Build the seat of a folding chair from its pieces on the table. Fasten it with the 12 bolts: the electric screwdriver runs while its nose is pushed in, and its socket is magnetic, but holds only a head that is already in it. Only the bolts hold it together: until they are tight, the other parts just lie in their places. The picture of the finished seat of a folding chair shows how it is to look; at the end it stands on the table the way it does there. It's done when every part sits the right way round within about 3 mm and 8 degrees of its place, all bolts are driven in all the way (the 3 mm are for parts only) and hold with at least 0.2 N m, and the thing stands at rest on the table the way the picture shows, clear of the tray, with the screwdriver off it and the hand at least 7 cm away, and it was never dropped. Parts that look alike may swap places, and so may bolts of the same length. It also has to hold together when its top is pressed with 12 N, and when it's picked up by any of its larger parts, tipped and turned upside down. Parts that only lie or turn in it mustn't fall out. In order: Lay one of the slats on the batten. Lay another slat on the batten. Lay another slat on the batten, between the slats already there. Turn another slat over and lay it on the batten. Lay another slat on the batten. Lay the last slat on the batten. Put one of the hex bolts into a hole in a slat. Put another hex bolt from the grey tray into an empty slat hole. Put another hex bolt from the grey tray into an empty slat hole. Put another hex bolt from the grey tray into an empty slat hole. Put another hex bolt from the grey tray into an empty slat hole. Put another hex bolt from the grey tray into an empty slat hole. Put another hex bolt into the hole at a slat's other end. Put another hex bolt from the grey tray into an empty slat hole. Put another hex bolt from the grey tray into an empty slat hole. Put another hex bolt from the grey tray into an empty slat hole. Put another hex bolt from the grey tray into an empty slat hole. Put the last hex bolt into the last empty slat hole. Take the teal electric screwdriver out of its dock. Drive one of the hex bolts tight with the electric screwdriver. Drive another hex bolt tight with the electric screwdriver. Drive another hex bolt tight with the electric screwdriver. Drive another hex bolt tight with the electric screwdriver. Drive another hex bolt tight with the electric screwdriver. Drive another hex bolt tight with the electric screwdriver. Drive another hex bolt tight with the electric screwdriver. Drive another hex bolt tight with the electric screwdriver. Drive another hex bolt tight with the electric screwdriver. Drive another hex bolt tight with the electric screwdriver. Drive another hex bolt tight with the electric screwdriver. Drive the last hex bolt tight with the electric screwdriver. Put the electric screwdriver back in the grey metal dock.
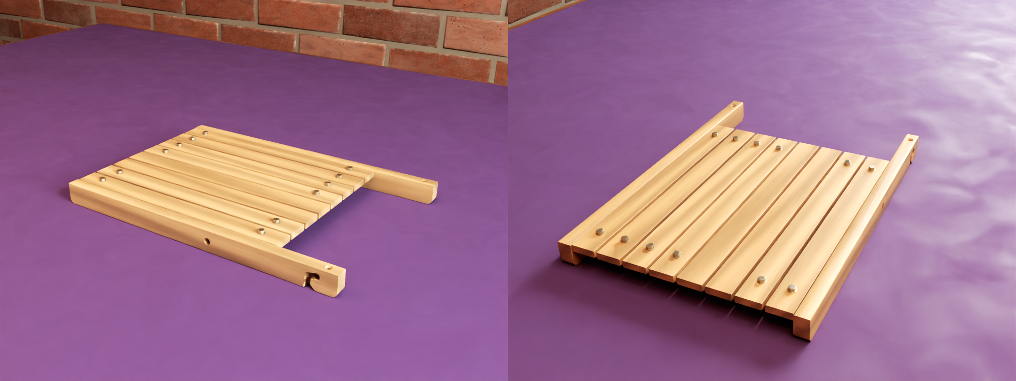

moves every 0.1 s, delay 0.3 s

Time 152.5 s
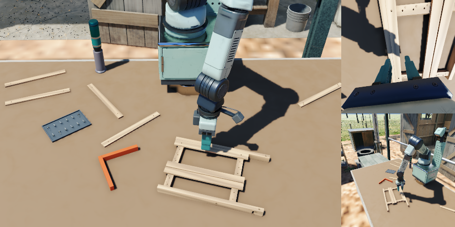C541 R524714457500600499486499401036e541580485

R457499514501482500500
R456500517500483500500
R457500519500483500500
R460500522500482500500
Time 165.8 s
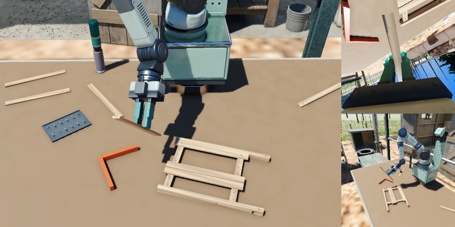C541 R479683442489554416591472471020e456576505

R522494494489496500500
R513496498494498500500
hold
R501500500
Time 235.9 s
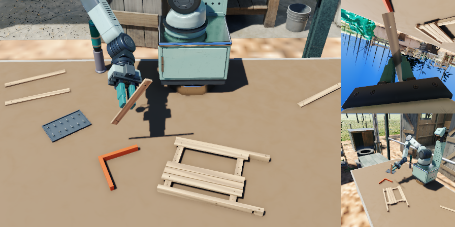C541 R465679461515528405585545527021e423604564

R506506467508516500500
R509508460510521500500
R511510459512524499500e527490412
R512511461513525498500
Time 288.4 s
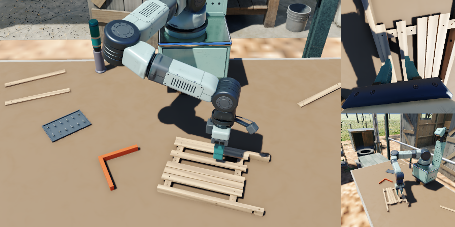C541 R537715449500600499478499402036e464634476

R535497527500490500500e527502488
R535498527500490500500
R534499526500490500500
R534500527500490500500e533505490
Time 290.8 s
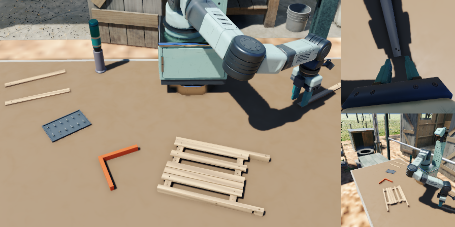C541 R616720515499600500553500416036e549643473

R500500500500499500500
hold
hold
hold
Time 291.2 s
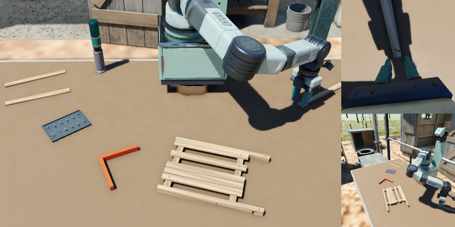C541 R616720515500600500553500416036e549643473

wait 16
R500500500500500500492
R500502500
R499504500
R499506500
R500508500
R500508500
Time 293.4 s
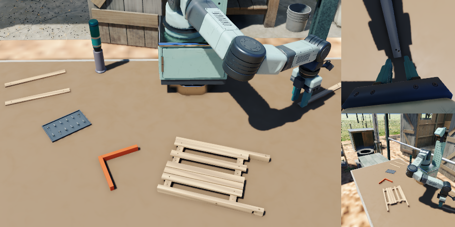C541 R616721515500600500554500416028e549644473

R500507500
R500505500e498506500
R500503500
R500502500
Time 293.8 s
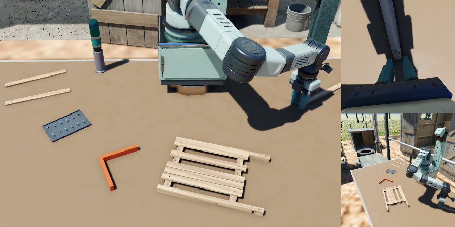C541 R616724515500600500554500416028e549645473

hold
hold
R500500500500501500492
hold
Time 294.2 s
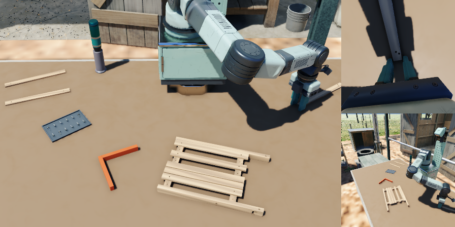C541 R616725515500600500554500416028e549647473

hold
R500500500500500500497
hold
hold
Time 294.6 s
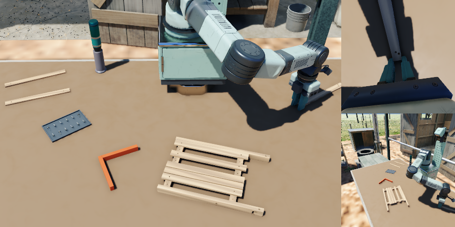C541 R616726515500600500553500415021e549647473

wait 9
R500499500
R500495500
R501488499499498501500
R502479498498496502500
R503470495496492505500e512478503
R503464493493487509500
R505459490490483511500
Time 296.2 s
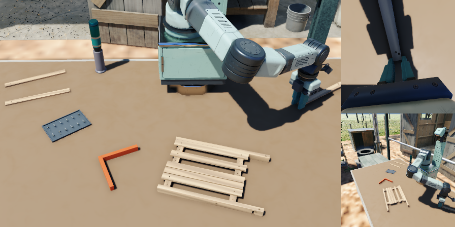C541 R616723515499600499554500416021e550645473

R506458488487480513500e528464516
R506458487485479513500
R507459486484478512500
R507461486483477511500e522455524
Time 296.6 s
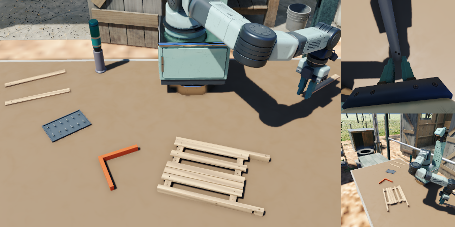C541 R618708512489599488569499427021e557632476

R508463487481477509500e519449528
R508464488480478507500e515452528
R508466488480478506500
R508469488480477505500e505461525
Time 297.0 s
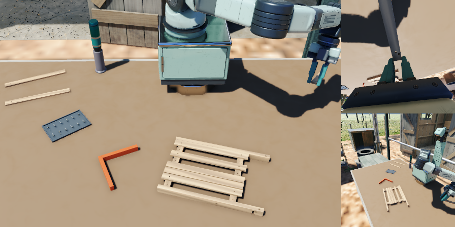C541 R621690506481589460589499455021e568615485

R508472489480477503500
R508474489479477500500
R507477489480477498500
R507480489480477497500
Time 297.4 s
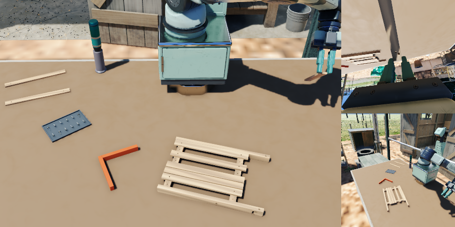C541 R624675501492571430599499488021e572596496

R507483489480477495500
R507486489480477493500
R506489489481478492500
R506492489482477490500e496504492
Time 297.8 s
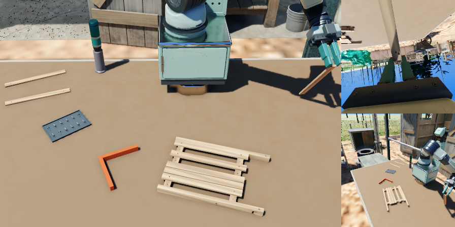C541 R627665496521546414597499523021e570586502

R506495490483477488500
R505497490484477487500
R505498490486477486500
R505501490488476486500e494522479
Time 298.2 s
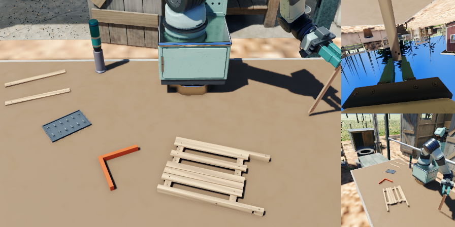C541 R630660491555516418583499555021e569584501

R506503489490475487500
R503507489493476490500
R498510492496478494500
R489514495498482497500
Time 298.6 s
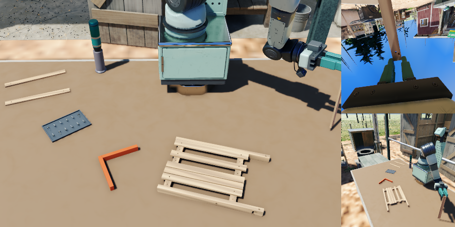C541 R633659486580487441559499581021e568592495

R478516500500488501500e487510485
R468517505502493505500e478505482
R462516509503497510500
R459520511504499515500
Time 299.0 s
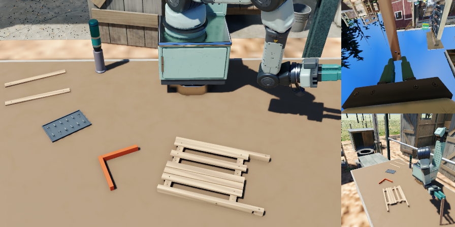C541 R631664483592474470531500595021e564599488

R460523511505500520500
R462527510506500523500
R464530509506500524500
R467535507506500525500
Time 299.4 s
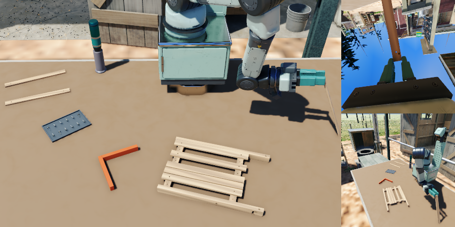C541 R615671486596488476524500597021e556598483

R470540507506500526500
R473543507507500527500
R477544506507500527500
R482545506507500526500
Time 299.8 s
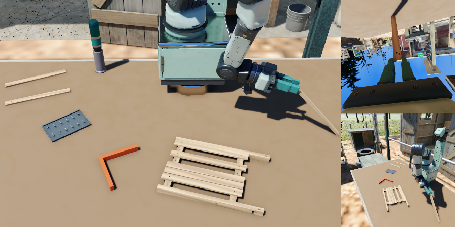C541 R599684490594525476524500597021e552591484

R485546505506500525500e523502514
R489542504505500522500
R493536502504501518500
R496528501503501512500
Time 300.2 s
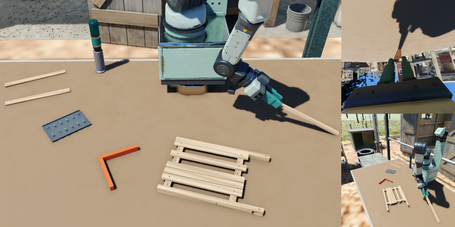C541 R589704492577561481524500597021e556589487

R498520500502500507500
R500512500501500503500
R500508499
R500504500500500501500
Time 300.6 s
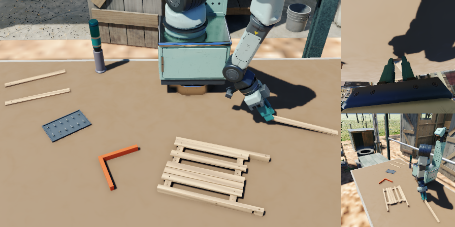C541 R585720493558580485525500597021e565593491

R500501500
hold
hold
hold
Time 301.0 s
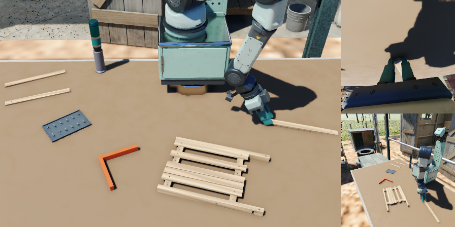C541 R585724493556582486525500597021e566596491

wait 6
R500500500500500500515
hold
hold
hold
hold
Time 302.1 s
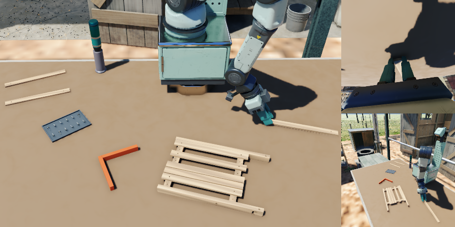C541 R585724493556582486525500597022e566596491

R501499500
R502497499501500502500
R506497498501500504500
R510497497502500507500
R512498497502500508500
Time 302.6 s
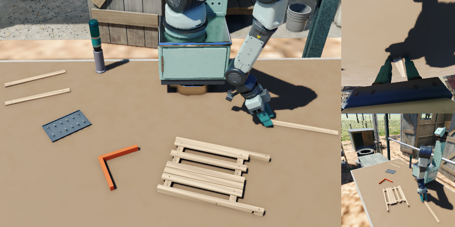C541 R586723493555582486525500597036e566596491

R511498497502500509500
R512499498503500510500
R515500497503500511500
R516500497503500512500
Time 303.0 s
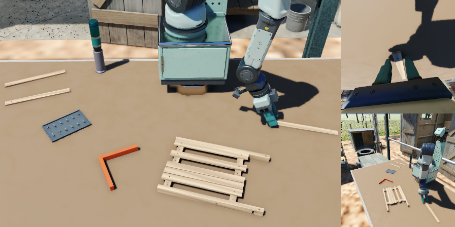C541 R590722492547588488525500597036e567590496

R517499496503500512500
R516500496503500512500
R515502497503500512500
R514503497503500511500
